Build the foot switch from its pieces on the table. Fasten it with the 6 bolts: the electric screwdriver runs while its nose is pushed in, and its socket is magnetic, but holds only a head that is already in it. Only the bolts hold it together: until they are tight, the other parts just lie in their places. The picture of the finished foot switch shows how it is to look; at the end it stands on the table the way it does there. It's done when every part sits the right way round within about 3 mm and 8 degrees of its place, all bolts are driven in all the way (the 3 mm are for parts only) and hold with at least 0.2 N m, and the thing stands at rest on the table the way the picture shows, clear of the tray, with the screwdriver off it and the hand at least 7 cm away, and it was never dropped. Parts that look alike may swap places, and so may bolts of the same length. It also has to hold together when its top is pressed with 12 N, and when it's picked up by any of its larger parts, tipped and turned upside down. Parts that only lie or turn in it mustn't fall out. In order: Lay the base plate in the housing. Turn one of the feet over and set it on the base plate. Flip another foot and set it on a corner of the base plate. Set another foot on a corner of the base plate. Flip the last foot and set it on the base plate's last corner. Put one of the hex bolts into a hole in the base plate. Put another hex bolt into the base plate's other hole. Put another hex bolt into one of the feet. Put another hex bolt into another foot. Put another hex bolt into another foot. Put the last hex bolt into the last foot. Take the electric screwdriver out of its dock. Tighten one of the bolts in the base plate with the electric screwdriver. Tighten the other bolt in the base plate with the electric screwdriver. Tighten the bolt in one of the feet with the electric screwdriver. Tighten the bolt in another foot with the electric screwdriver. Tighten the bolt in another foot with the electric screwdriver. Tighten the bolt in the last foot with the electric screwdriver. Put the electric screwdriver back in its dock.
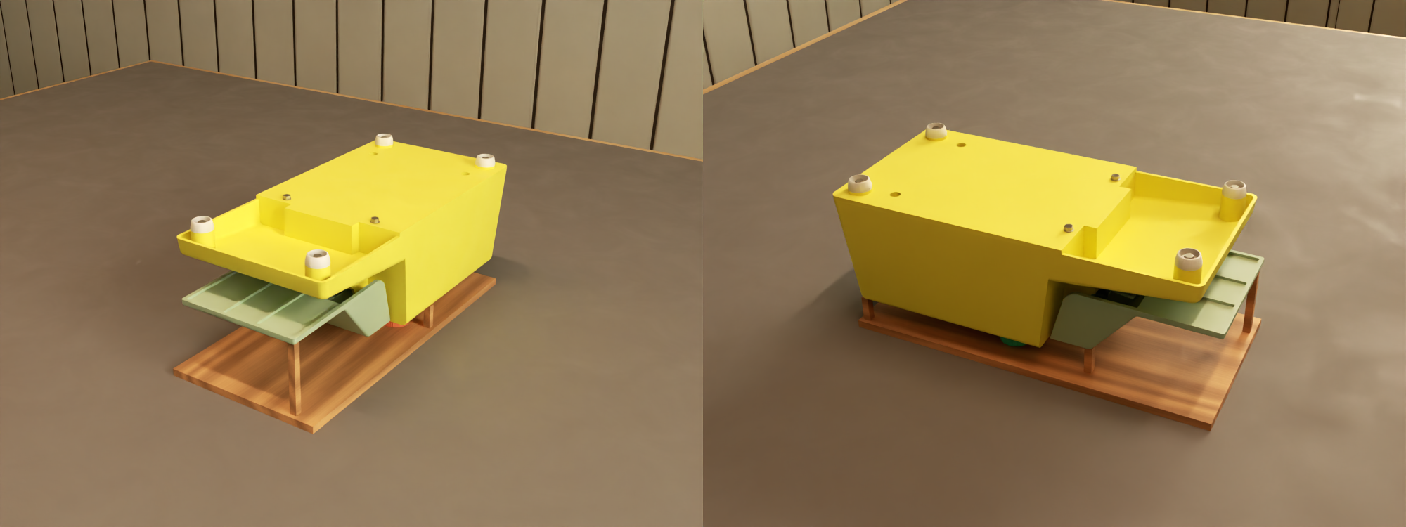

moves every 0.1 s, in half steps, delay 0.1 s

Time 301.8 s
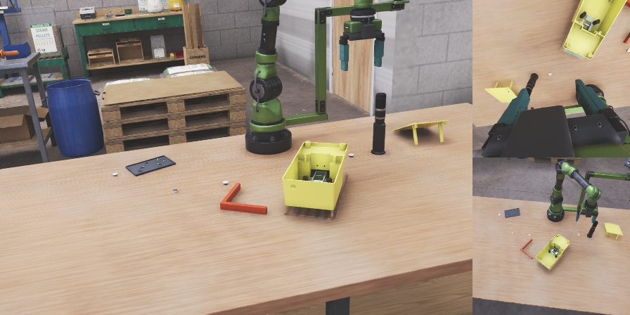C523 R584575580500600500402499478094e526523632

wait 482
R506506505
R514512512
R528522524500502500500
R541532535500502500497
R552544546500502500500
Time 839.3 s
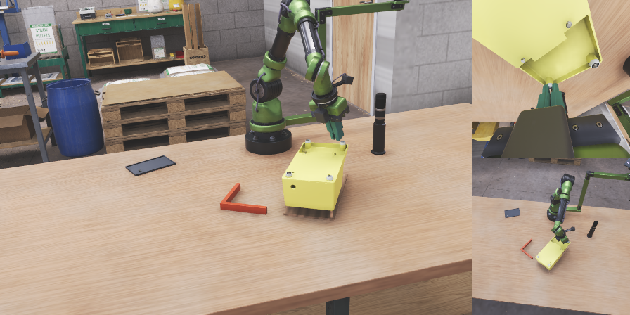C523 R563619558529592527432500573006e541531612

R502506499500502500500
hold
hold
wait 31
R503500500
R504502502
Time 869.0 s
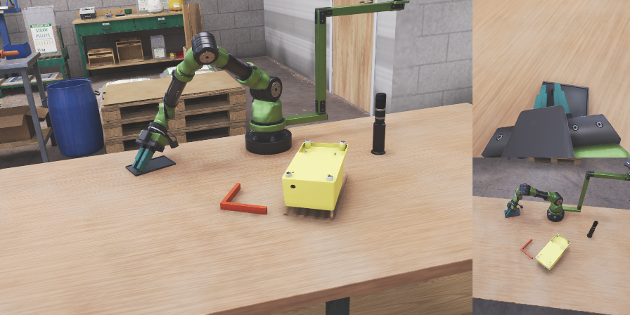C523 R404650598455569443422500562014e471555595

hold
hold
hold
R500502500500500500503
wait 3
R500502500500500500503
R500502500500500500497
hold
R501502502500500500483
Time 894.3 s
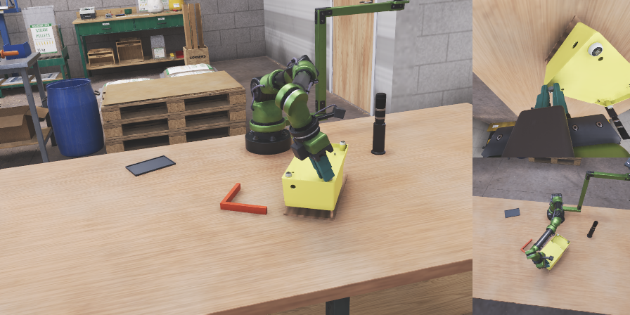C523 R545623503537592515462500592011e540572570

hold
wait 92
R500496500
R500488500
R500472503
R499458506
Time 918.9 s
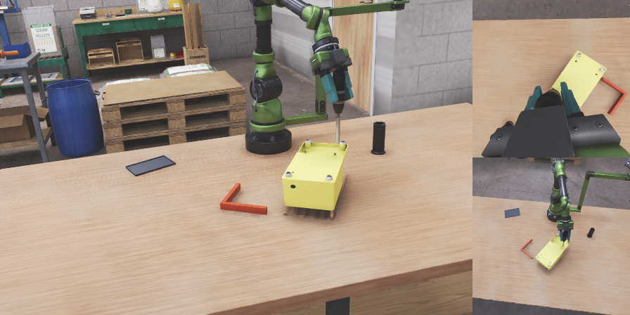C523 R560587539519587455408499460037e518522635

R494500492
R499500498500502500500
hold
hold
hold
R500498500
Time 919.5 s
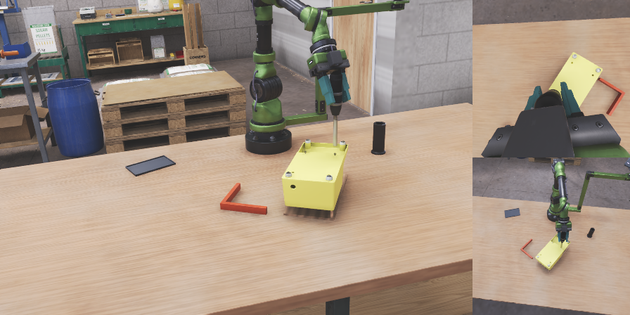C523 R559587537518587454408499462037e519522634

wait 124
R500500500
R503504498501500502500
R505508496504500502500
R505512494505500504500
R507516492506500505500
R505518494506500505500
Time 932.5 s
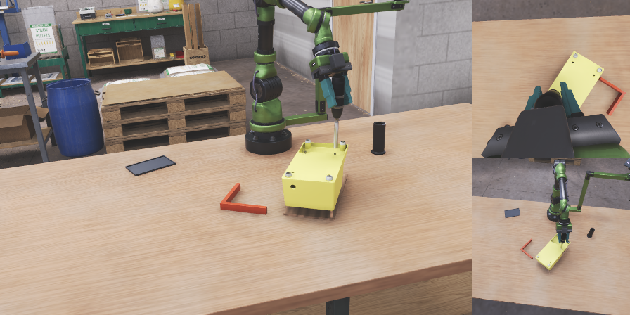C523 R560589536516588456408498462037e521522632

R505514494505500504500
R502510496502500503500
R502504499501500502500
R501502502
hold
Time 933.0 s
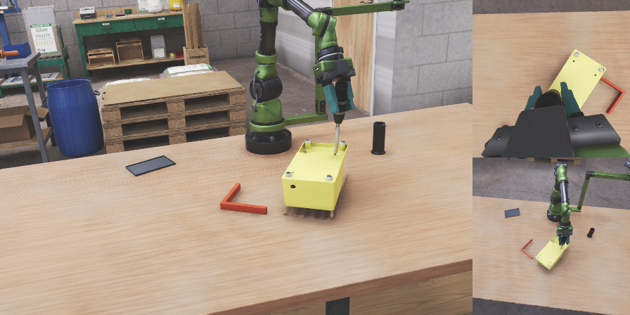C523 R561593535514590459408497461037e524523628

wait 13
R498498501
hold
R497498500
hold
hold
hold
hold
hold
hold
hold
hold
hold
hold
hold
R498502501
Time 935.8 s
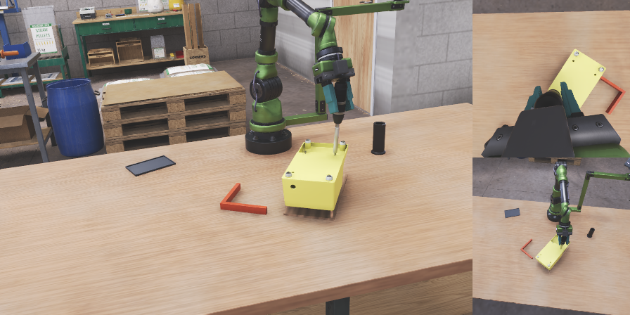C523 R561593535514590459408497462037e524523629

hold
R500502500
R500502500
R500504500
hold
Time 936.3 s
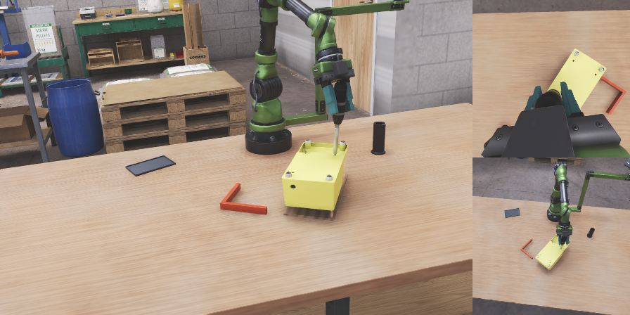C523 R561593535514590459408497461037e524523629

R500504500501500502500
hold
hold
hold
hold
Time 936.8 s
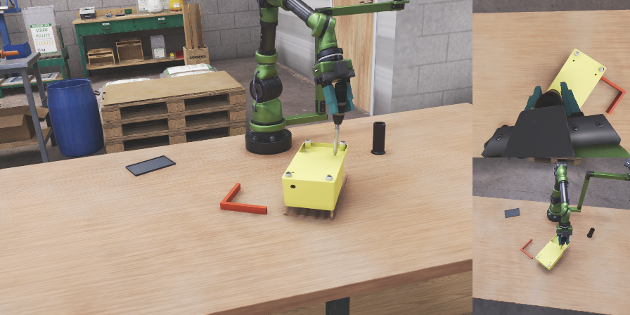C523 R561593535514590460408497461037e524523628

hold
hold
hold
hold
hold
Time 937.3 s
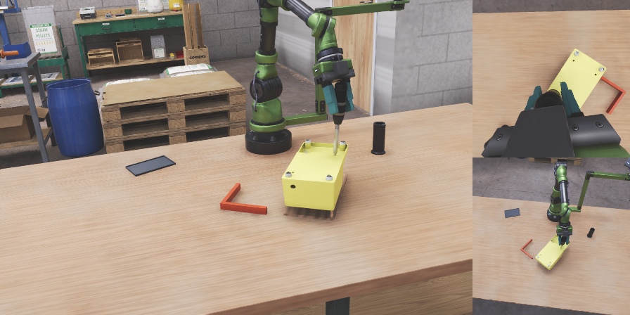C523 R561593535514590460408497461037e524523628

hold
hold
hold
hold
R498506501
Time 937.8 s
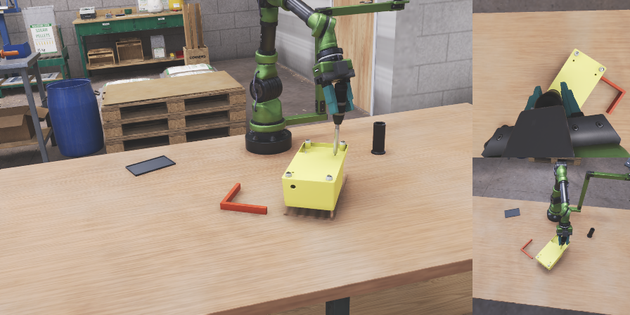C523 R561593535514590460408497461037e524523628

R498512501
R498512501
hold
R500506500
R500502500
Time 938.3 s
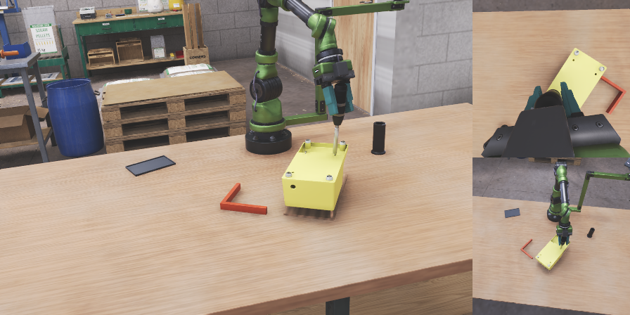C523 R560594535513591460408497461037e524523628

hold
hold
hold
hold
hold
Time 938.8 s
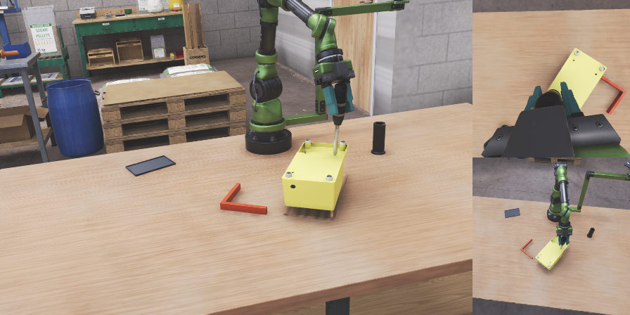C523 R561594535514591460408497461037e524523628

hold
hold
hold
hold
hold
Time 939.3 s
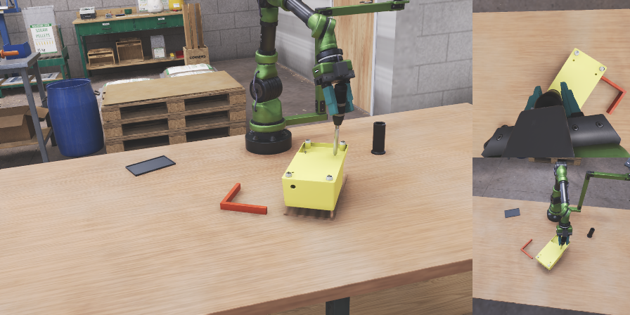C523 R561594535514590460408497461037e524523628

R498500501
R495500506496500498500
R492500509492500493500
R491500512492500493500
R493500510494500495500
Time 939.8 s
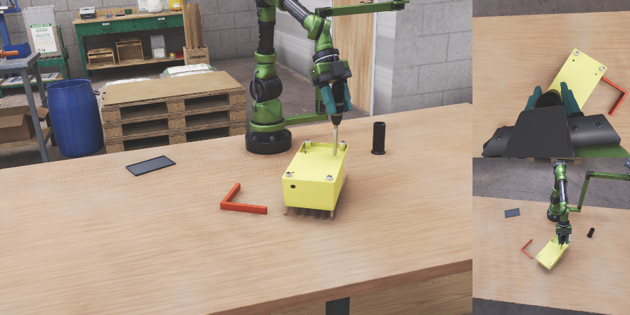C523 R559594537517588456408499462037e522522631

R496500505496500498500
hold
R500502500
hold
hold
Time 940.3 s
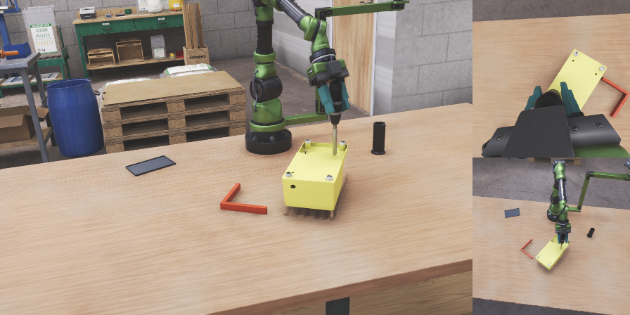C523 R559593538519587454408499462037e519522633

hold
hold
hold
hold
hold
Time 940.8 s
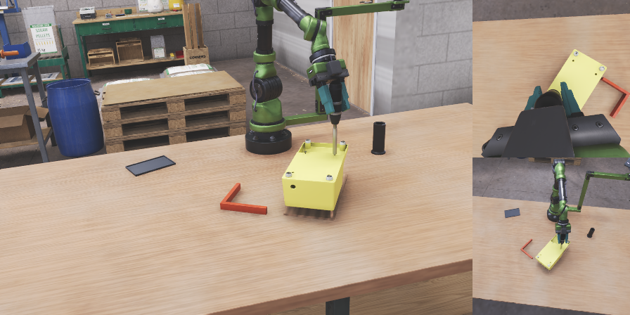C523 R559593538519587454408499462037e519522634

hold
R498504501
R498508501
R500510500
hold
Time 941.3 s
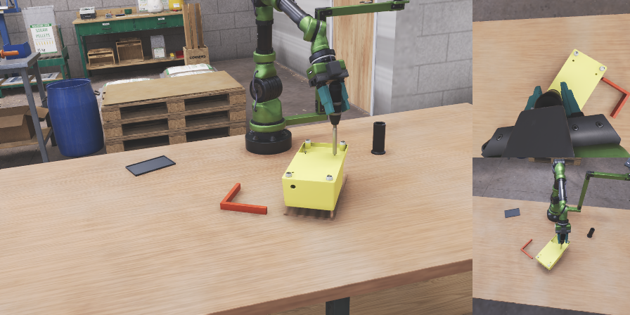C523 R559594538519586453408499462037e519522634

R500508500
hold
R498510501
hold
hold
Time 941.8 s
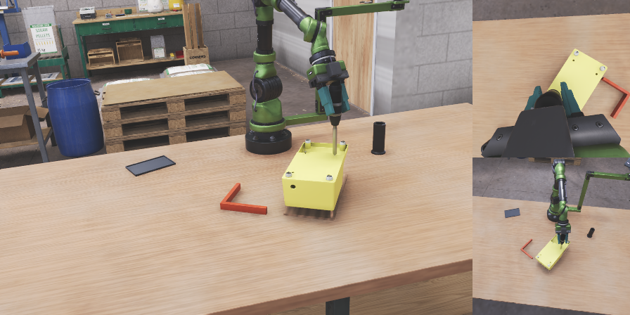C523 R559594538519586453408499462037e519522633

R500508500
R500510500
hold
hold
R500510500
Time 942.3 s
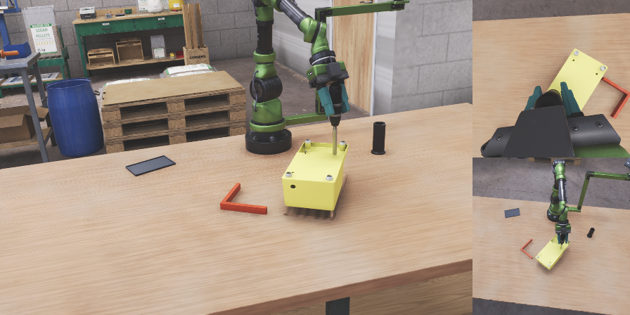C523 R559595538519586453408499462037e520522633

hold
hold
hold
hold
hold
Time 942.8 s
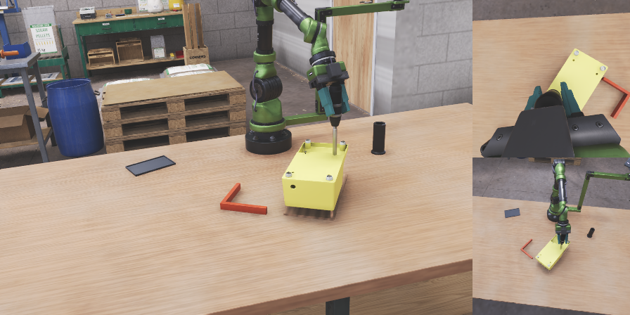C523 R559595538519587453408499462037e520522633

hold
hold
hold
hold
hold
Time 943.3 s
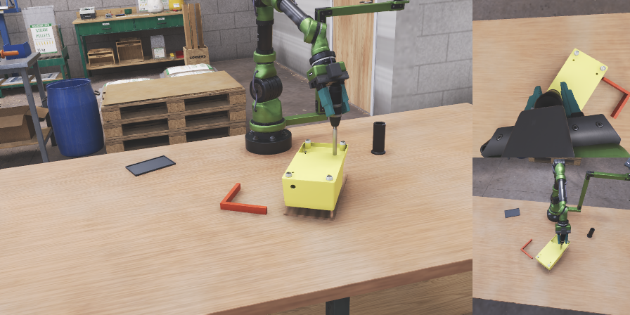C523 R559595538519587453408499462037e520522633

hold
hold
hold
R498508501
hold
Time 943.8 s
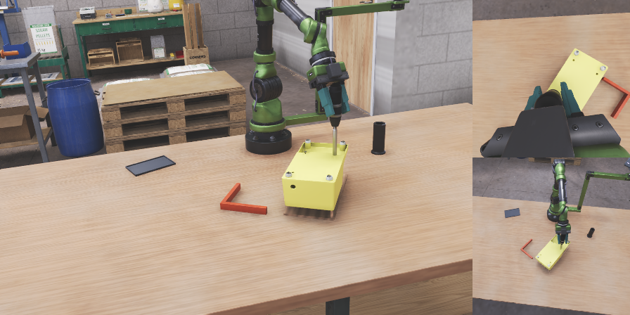C523 R559595538519587453408499462037e520522633

R500508500
R500510500
hold
hold
hold
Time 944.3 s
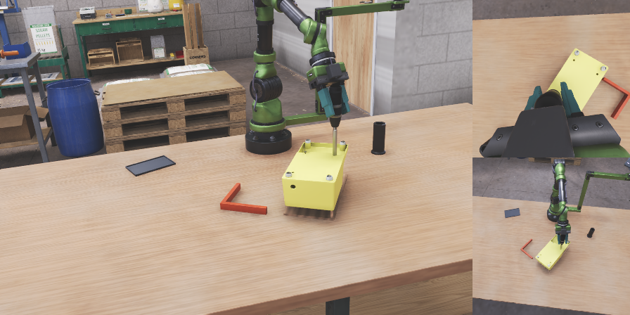C523 R559595538519587454408499461037e520522633

hold
hold
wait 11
R498506501
R498504501
R498502501
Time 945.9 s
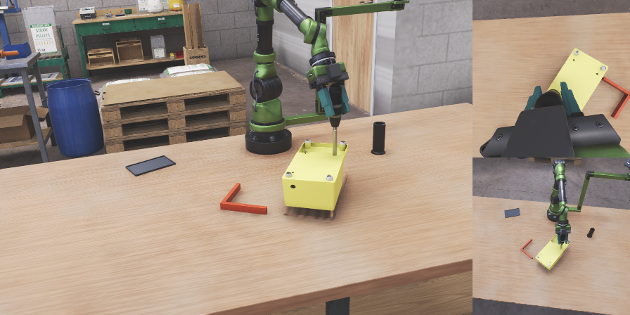C523 R559595538519586453408499461037e520522633

R498502501
R502502509494500505500
R507502520484500509500
R510504527477500512500
R511504529477500512500
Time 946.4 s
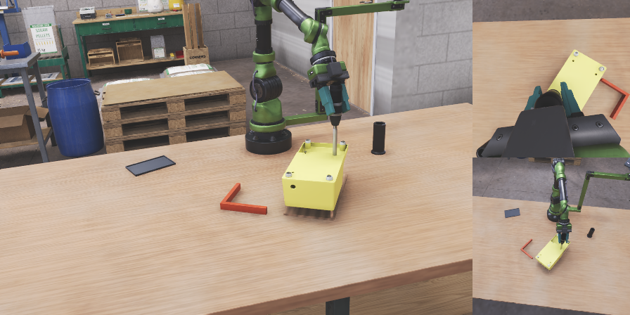C523 R560595540517584448408495462037e518522636

R510506527477500512500
R510508527477502509500
R510510527477500509500
R510512527478500511500
R510508520486500508500
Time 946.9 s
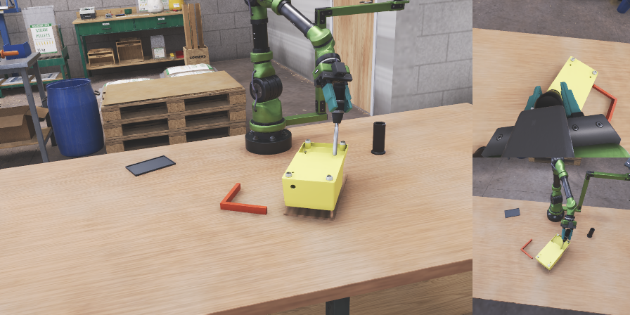C523 R563595547509569429409476465037e514522643

R504504509
R501500504
R502496506
R503490508
R504486505
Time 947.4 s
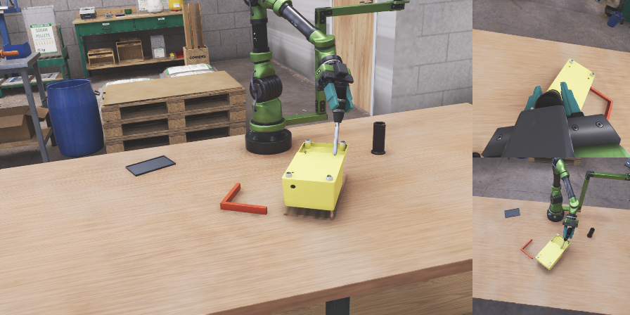C523 R564596550507565424411470467037e514522645

R502488503
hold
hold
hold
hold
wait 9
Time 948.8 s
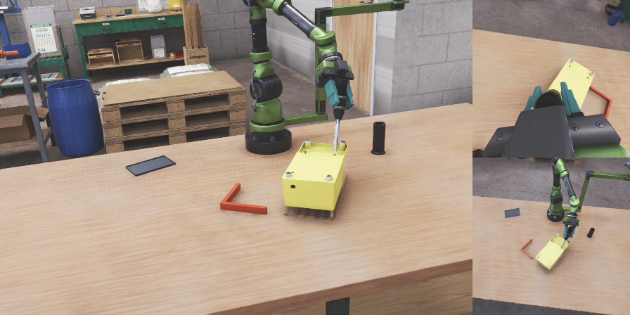C523 R564594551507565424410471467037e513522646

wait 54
R497496500
R494492499502500499500
R486488495506502495500
R471482491513506490500
R450476487519508488500
R431474481529512486500
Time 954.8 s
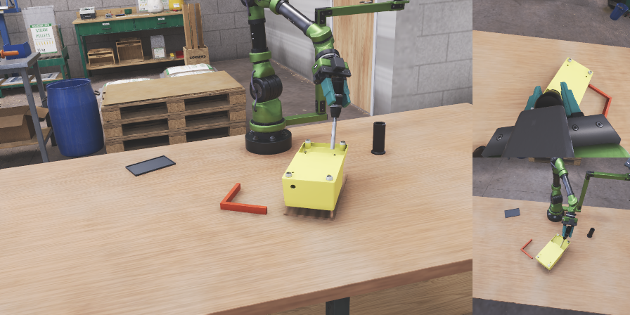C523 R561591550507569428409476468037e511522647

R422478478535514484500
R428486481531512485500
R439494485523510488500
R458498491517508492500
R476500495510506497500
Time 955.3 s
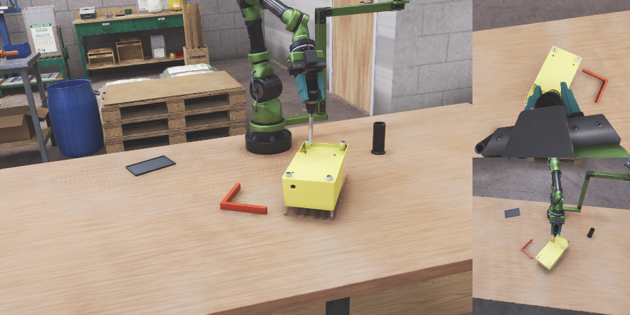C523 R542587545511584447403496475037e507523646

hold
hold
hold
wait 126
R500500500
R500504497503500500500
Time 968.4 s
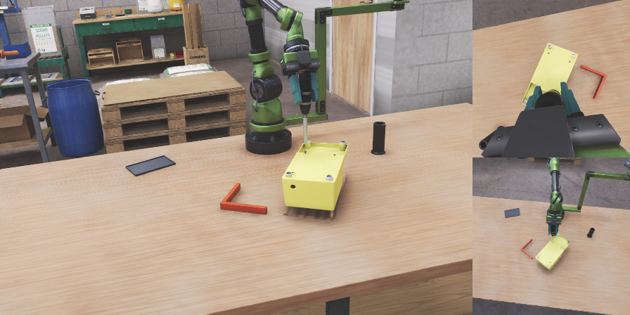C523 R539587544510587451403499477037e508523645

R504510495507500502500
R504514492508500504500
R506514491506500505500
R507516492506500505500
R505516494506500505500
